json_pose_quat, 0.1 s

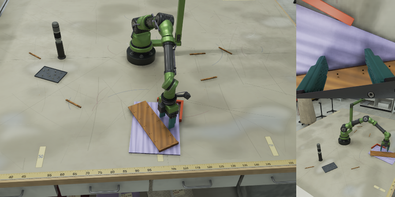R 536 89 25, 0 1 -100, 91 42 0, 70. Camera 1506 -97 1079, -73 7 -68, 8 100 2
{"arm": {"position": [0.536, 0.089, 0.025], "rotation": [0.002, -0.539, -0.842, -0.002], "gripper": 0.070}}

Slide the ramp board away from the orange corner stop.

{"arm": {"position": [0.539, 0.077, 0.020]}}
